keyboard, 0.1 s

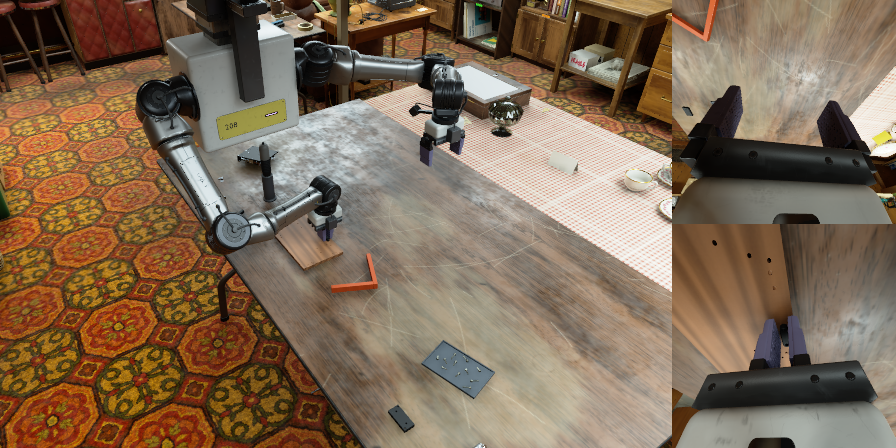R -59 1058 1302, -4 100 7, 84 -1 54, 15. L 268 743 1251, 0 100 0, 84 0 54, 94. Base. Camera 1083, -1 62 79, 100 2 0

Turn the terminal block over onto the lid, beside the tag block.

R> r4 z9
